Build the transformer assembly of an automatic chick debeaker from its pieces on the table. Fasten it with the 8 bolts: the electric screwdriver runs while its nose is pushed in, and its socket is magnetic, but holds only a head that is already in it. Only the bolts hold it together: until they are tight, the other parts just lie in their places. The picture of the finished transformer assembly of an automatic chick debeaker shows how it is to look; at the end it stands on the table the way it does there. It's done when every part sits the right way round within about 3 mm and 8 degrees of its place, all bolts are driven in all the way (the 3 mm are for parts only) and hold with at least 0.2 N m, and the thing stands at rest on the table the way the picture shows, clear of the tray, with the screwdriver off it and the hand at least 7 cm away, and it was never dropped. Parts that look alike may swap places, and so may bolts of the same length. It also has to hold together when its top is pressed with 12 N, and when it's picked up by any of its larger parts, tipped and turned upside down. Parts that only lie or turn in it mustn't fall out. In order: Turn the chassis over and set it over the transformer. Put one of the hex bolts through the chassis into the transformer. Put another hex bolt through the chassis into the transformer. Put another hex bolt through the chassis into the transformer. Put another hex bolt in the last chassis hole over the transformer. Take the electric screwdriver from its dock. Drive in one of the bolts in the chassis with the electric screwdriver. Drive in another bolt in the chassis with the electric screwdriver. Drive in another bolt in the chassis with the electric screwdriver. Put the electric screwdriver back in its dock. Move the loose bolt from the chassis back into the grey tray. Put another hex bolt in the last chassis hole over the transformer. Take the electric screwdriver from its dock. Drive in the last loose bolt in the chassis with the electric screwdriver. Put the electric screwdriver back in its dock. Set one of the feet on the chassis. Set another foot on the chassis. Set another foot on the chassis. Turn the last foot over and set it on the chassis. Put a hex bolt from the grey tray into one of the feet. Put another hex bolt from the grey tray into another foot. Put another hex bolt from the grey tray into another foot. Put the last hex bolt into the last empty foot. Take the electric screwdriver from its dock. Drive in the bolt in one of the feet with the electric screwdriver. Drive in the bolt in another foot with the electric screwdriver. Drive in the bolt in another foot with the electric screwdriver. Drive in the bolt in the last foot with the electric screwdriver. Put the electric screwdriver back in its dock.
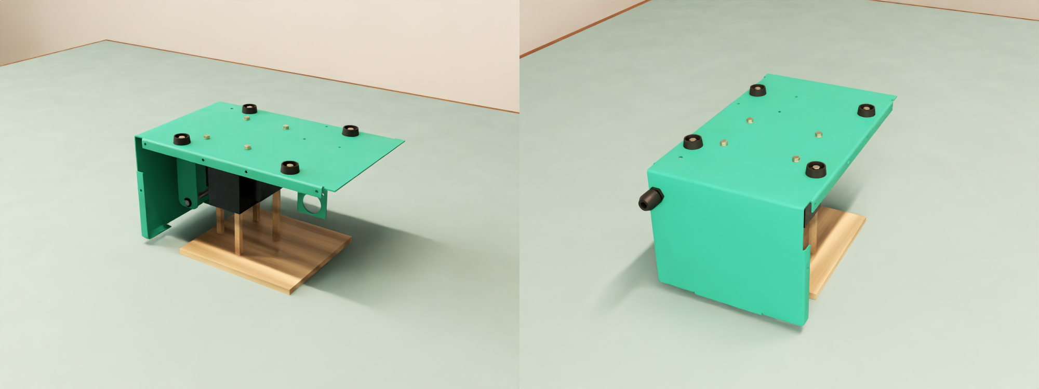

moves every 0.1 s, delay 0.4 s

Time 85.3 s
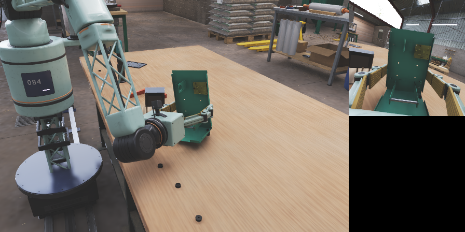C527 R517610475550509586586485452137e433504454

R500501500
R500502500
hold
R500499500
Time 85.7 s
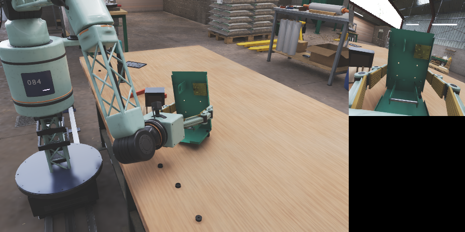C527 R517611475550509586586485452137e433505453

hold
hold
hold
hold
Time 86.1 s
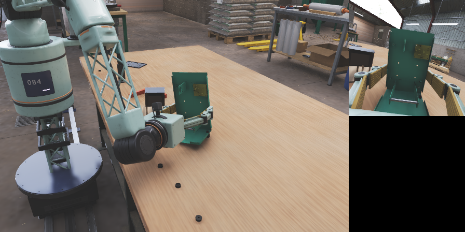C527 R517611475549510586587485452137e433505454

R499499500500500500515
R499499500500500500503
hold
R500500500
R500501500500500500515
hold
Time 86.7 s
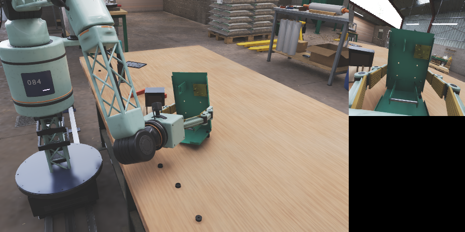C527 R517611475550509586586485452140e433505454

hold
hold
hold
hold
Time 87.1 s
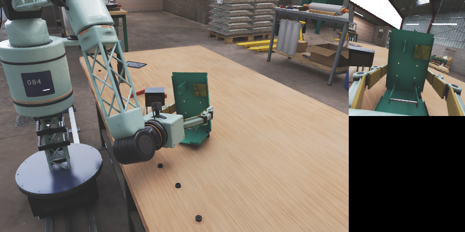C527 R517611475550509586586485452145e433505453

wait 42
R500500499
R497499495
R493498488
R488496478
R484492470
R485480471
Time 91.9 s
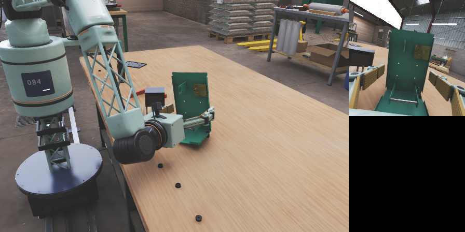C527 R517611475550509586586485452154e433505453

R488465478
R493454487
R495451491
R497452495
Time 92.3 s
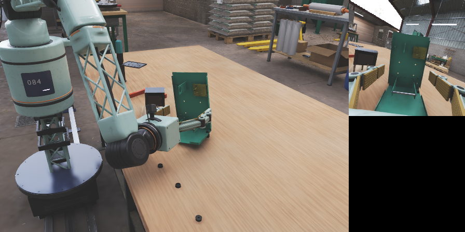C527 R511608465550510586586485452154e426505448

R498452497
R499455499
R500459500
R500469501
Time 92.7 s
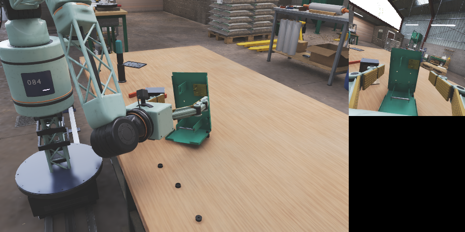C527 R508590460550510586586485451154e422488449

R500479501
R500490500
hold
hold
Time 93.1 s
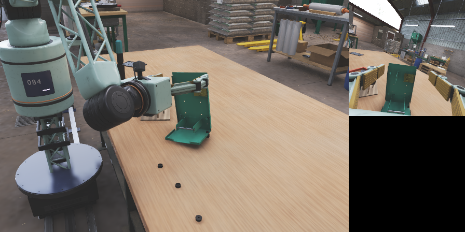C527 R508574459550510586586485451154e420477452

hold
hold
B498500500
B491500500
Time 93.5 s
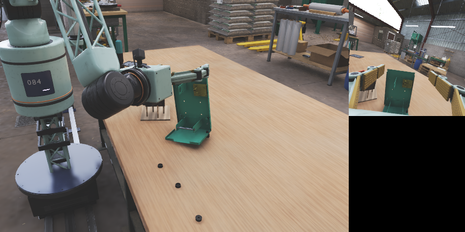C527 R508568460550510586586485452154e419473453

R500499500 B480500500
B469500500
B459500501
B451500501
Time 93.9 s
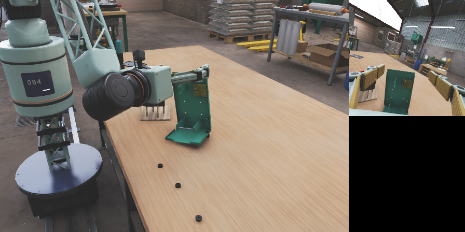C527 R508568460550509586586485452154e419474453

B444500501
B439500500
B435500500
B433500500
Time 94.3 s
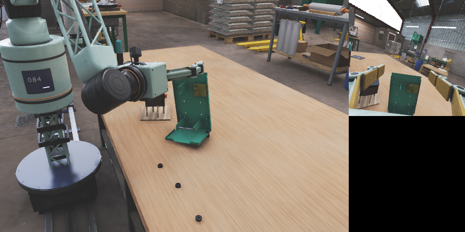C527 R502568473549509587587485452154e413474469

B433500501
B435500501
B439500501
B445500500
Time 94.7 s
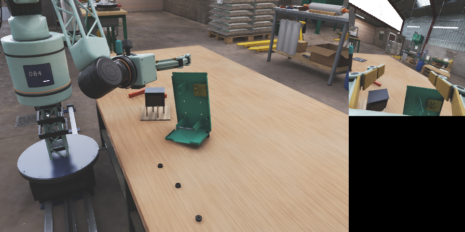C527 R494568493549509587587485452154e406474486

B452500500
B460500500
B469500501
B480500501
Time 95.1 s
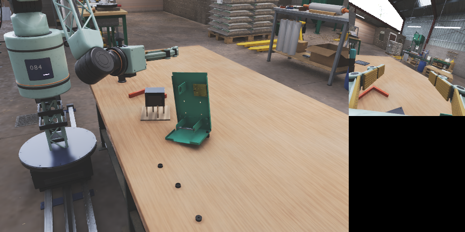C527 R483568522549509587587485452154e393474517

B491500500
hold
hold
hold
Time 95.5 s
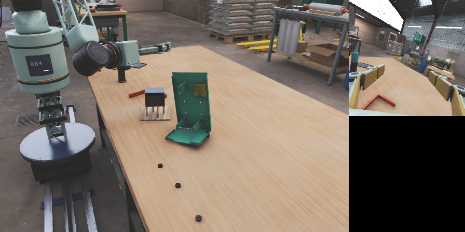C527 R477568535549509586586485452154e389474528

hold
hold
hold
hold
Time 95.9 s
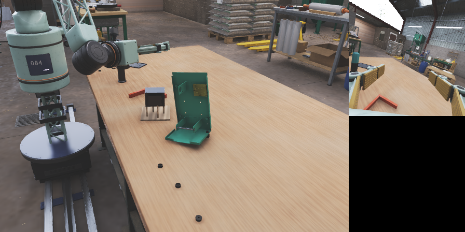C527 R476568537549509586587485452154e388474530

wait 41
R500498500
R501492500
R503486497499500501500
R510487490495501503500
R517492484490502505500
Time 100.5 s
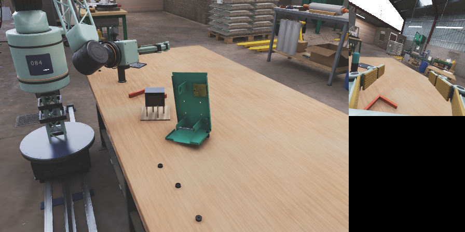C527 R476568537549509587587485452154e388474530

R519500483486502507500
R517505484483503509504
R516508484482504510500
R515509485481504510500
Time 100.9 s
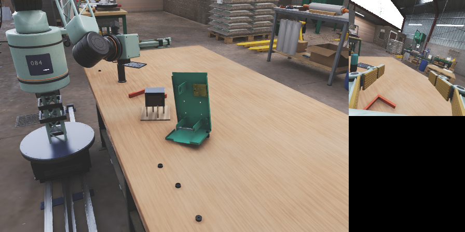C527 R479563534550514586587485452154e387471531

R515510486481504510500
R515511486480504510500
R514510485480504510500
R514511486480504510500
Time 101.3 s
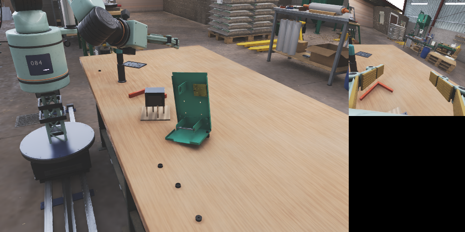C527 R486565528548538579587486453158e388463536

R515511486480505510500
R514512486480504510504
R514511486479504510500
R514512486479504510503
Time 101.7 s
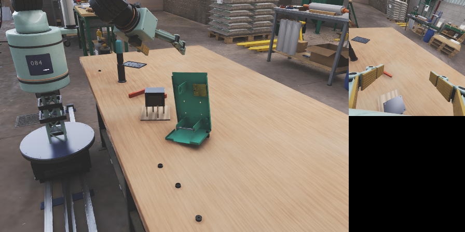C527 R492569522545562565587486453158e391454543

R514511486480504510500
R514511486480504510500
R514512485479504511500
R515511487479503511500
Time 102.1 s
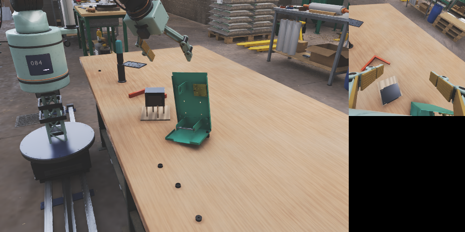C527 R498574516538581545587485453163e395448551

R514512486479503510500
R513512486480503510505
R513512486480504510500
R514513486479504510500
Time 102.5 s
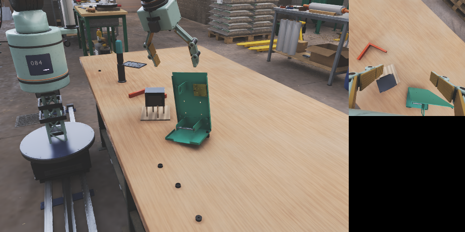C527 R504580510525595519587486453161e404445563

R514513485479503510500
R513512485479503510500
R512514485479503511500
R512513486479503511500
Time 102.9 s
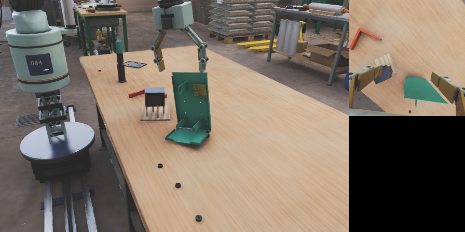C527 R509584505514599497587486452167e411447569

R512513485479503510503
R511514485479503510500
R510514484479503510500
R510516484480503510494
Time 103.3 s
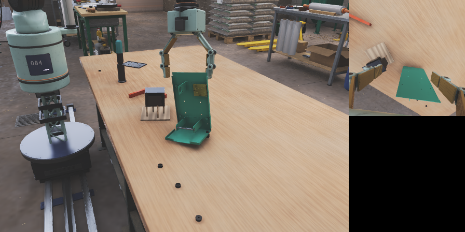C527 R515590498498595469587486452166e425459579

R508519482483502508500
R506520481486501506500
R501518484
R499514489495500502500
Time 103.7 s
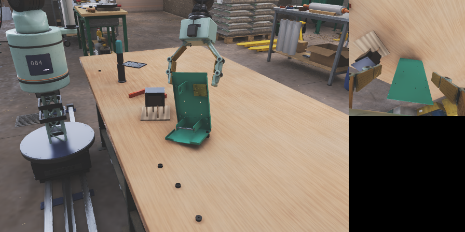C527 R518594492486586450586486452169e433471583

R498506494
R500503498
hold
hold
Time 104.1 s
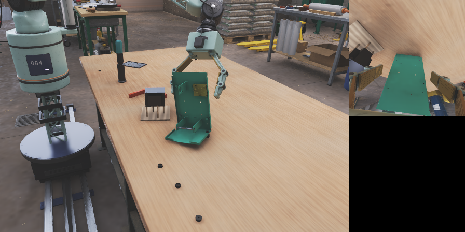C527 R520602486479577440586486451164e440489585

hold
hold
hold
hold
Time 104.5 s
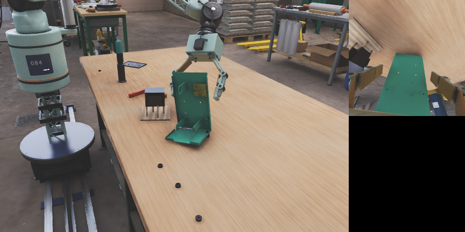C527 R520603485479576438587485452164e441491585

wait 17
R500502499500500500494
R499506495
R498510490500500500489
R497513487
R497514487
R497513489499499499500
R498511491
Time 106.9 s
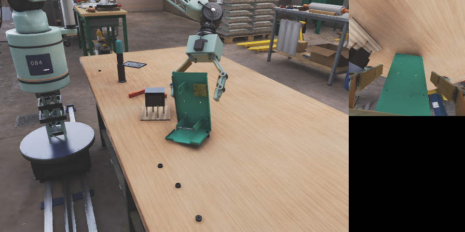C527 R520603484479576438587485452159e441492584

R498509493
R498507495
R499503497500500500500
hold
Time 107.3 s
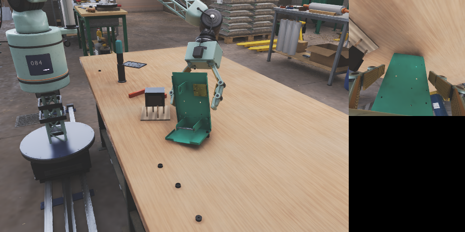C527 R518609479479576438586485452153e441497581

hold
R500500500
R500500500500500500467
hold
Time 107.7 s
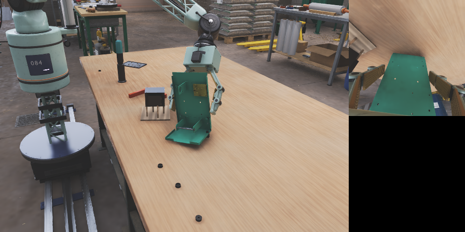C527 R518612477479576438587485452153e440499580

hold
hold
hold
hold
hold
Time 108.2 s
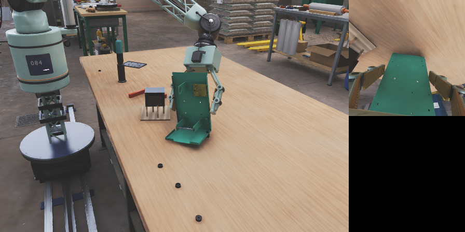C527 R518612477479576438587485452147e440499580

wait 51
R500496500
R501489500
R500477499
R500464500
R499456501
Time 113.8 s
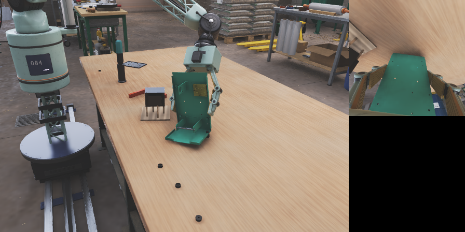C527 R518612477479576438586485452137e441499580

R500452502
R500450501
R501452500
R501454500
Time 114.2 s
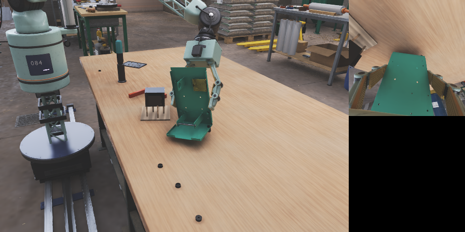C527 R518604477479576438587485453137e439494580

R501460500
R501468501
R500478501
R500488501
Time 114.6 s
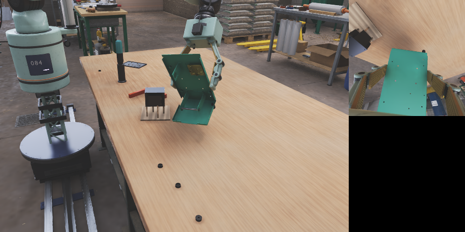C527 R518585477480576439587485453137e437481581

hold
hold
R500499500499500500500
hold
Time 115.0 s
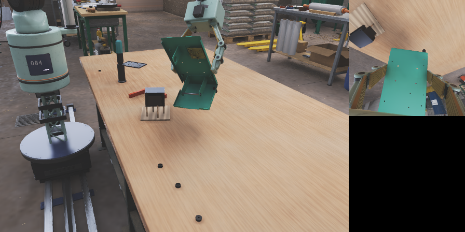C527 R518572477479576439587485452137e435476582

hold
B498500500
B491500500
B484500500
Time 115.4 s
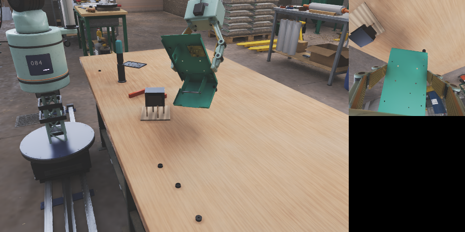C527 R518571477479576438587485452137e435476583

B485500500
hold
R500499500 B499500500
B500500500
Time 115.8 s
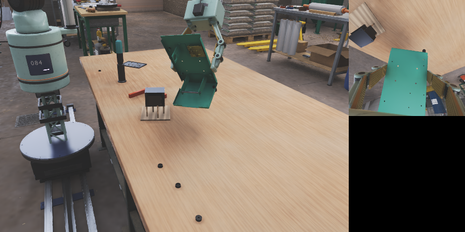C527 R517571478479576439587485452137e435476584

B498500500
B497500500
B497500500
B496500500
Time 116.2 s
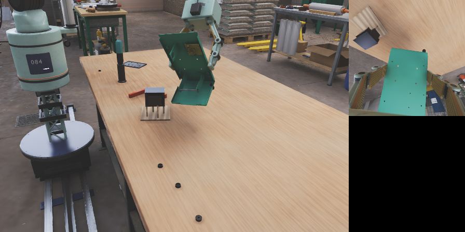C527 R516571482479576438587485452137e433476587

B496500500
B495500500
B494500500
B493500500
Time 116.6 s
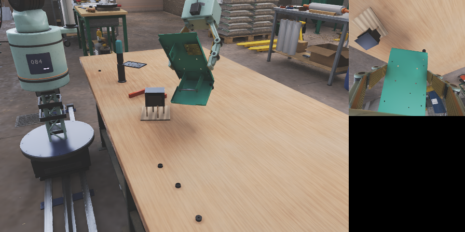C527 R515571483479576438587485452137e432475589

B493500500
B493500500
B493500500
B492500500
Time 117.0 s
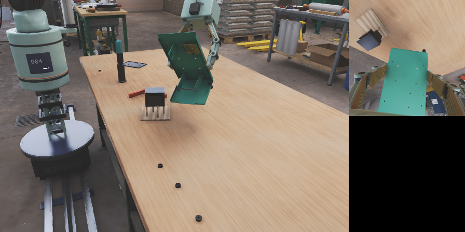C527 R515571485479576438587485452137e432476590

B491500500
B490500500
B490500500
B490500500
